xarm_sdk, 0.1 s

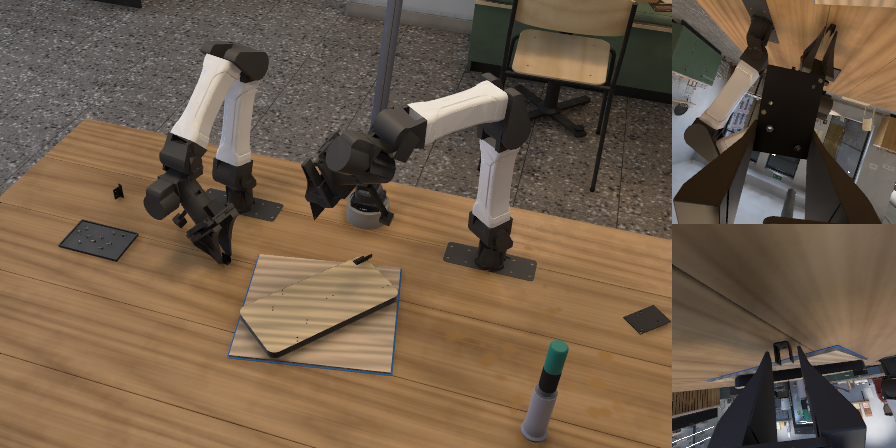R 255 -254 16, 19 68 -71, -96 27 1, 27. L 257 -31 256, -29 -84 -46, 96 -25 -15, 51. Camera 1355 363 1150, -73 -24 -64, -32 95 1
right.set_servo_cartesian([254.9, -254.1, 16.0, 179.5, 45.0, -106.2])
right.set_gripper_position(304)
left.set_servo_cartesian([256.8, -31.4, 255.9, -161.5, 61.2, 92.0])
left.set_gripper_position(575)

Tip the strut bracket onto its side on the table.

right.set_servo_cartesian([254.8, -254.1, 16.2, 179.3, 44.9, -106.4])
left.set_servo_cartesian([269.6, -30.0, 242.1, -150.0, 54.5, 107.9])
left.set_gripper_position(462)
